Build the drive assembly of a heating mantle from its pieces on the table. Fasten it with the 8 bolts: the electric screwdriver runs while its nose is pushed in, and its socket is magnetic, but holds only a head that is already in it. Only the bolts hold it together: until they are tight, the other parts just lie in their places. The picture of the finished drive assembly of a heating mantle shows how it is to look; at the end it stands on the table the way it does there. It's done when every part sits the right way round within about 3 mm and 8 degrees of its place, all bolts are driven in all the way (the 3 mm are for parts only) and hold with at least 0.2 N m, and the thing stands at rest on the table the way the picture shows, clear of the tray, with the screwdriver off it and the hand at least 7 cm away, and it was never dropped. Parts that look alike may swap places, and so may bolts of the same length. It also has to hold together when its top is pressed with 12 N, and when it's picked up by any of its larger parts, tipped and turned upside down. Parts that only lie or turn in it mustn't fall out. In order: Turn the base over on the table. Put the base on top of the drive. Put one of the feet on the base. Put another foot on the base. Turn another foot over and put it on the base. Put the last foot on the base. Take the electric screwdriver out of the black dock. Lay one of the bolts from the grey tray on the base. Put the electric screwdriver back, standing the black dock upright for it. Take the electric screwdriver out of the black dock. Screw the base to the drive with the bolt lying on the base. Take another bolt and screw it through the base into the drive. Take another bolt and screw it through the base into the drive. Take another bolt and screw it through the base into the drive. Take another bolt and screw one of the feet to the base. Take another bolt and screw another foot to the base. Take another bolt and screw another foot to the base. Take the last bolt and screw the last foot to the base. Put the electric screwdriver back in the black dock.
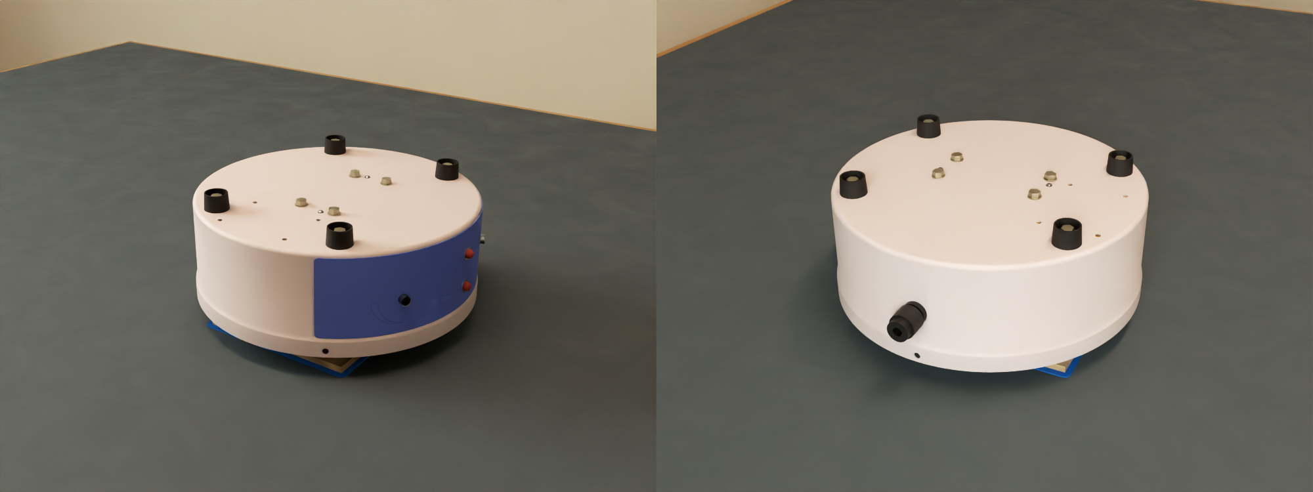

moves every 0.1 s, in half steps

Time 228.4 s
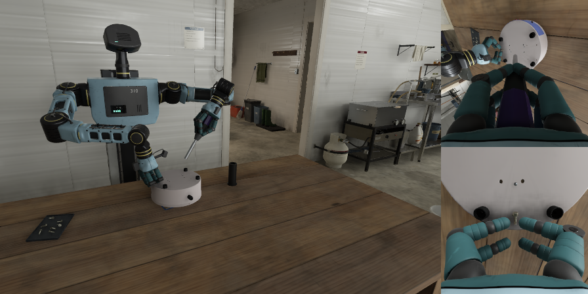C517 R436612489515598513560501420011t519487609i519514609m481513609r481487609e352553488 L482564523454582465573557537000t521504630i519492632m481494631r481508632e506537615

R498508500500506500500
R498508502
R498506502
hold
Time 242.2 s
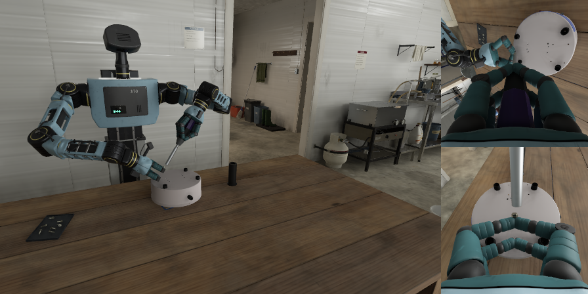C517 R445603495565557550561501420000t519495609i519506608m481505609r481495609e336568492 L465566510454580461572559536000t521503630i519492632m481495631r481508631e506546601

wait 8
L497502504
L495510507
L492516509
L489516504
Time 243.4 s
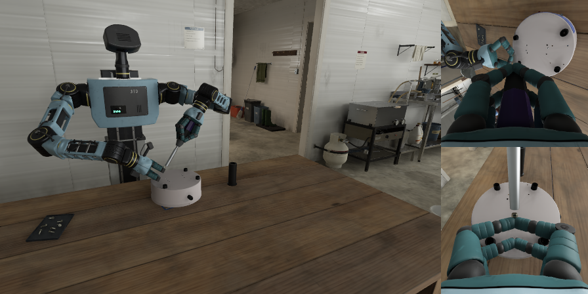C517 R445603495565557550561501421000t519495609i519506608m481505609r481495609e336568492 L464568511454580461572559536000t521503630i519492632m481495631r481508631e506546602

L490512500498506498500
L494506499489518492500
L496504501482530486500
L495500503479536484500
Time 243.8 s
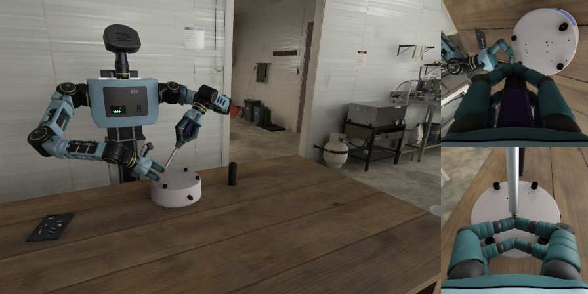C517 R445603495565557550561501420000t519495609i519506608m481505609r481495609e336568492 L464569511454580461577558527000t521503630i519492632m481495631r481508631e506546603

L495498503477538483500
L494496501477538483500
L496498499477538481500
L496498499477538481500
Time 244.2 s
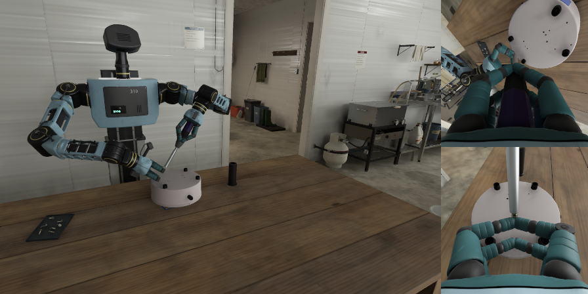C517 R445603495565557550561501420000t519495609i519506608m481505609r481495609e336568492 L464569511453579461587550497000t521503630i519492632m481496631r481508631e506547603

L498500500477538481500
L500500502477538483500
L500500502477538483500
L497500504477538483500
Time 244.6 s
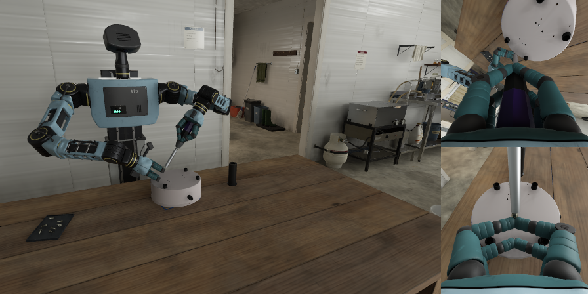C517 R445603495565557550561501420000t519495609i519506608m481505609r481495609e336568492 L464569511452578460587539470000t521503630i519492632m481496631r481508631e506547603

L495498503477538483500
L494498501477538483500
L496498501477538481500
L496498499479536482500
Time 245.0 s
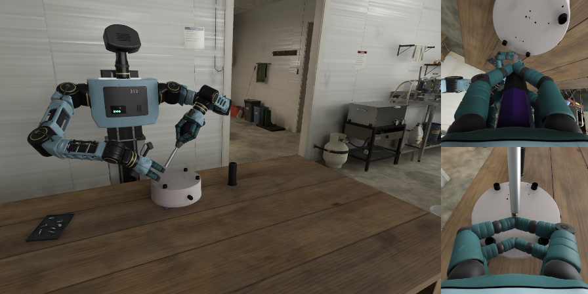C517 R445603495565557550561501420000t519495609i519506608m481505609r481495609e336568492 L464569511451578461582526449000t521503630i519492632m481496631r481508631e506548603

L498498500479536484500
L498498500477536483500
L498498502477538483500
L498498502477538483500
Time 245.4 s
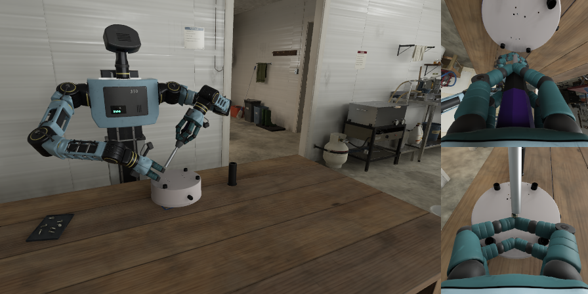C517 R445603495565556550561501420000t519495609i519506608m481505609r481495609e336568492 L465569510450578461570509429000t521503630i519492632m481496631r481508631e506548603

Ri500486488 L498498502480532486500
hold
hold
L496498501
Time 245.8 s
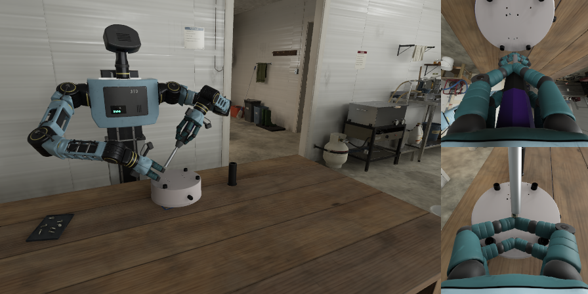C517 R445603495565557550561501420000t519495609i519506608m481505609r481495609e336568492 L465569510449577462559499419000t521503630i519492632m481496631r481508631e506549603

hold
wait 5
Le497512495
hold
hold
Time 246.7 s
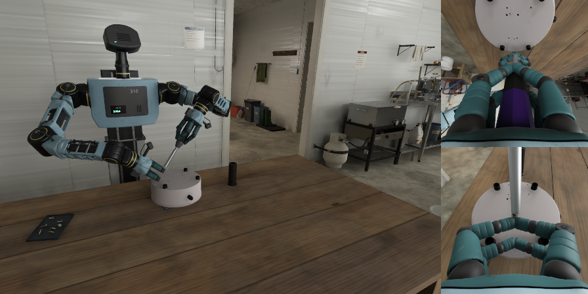C517 R445603495565557550561501420000t519495609i519506608m481505609r481495609e336568492 L465569510449577462559499420000t521503630i519492632m481496631r481508631e505550602

hold
L498500502506490503500
L497500504513478509500
L497500504520468514500
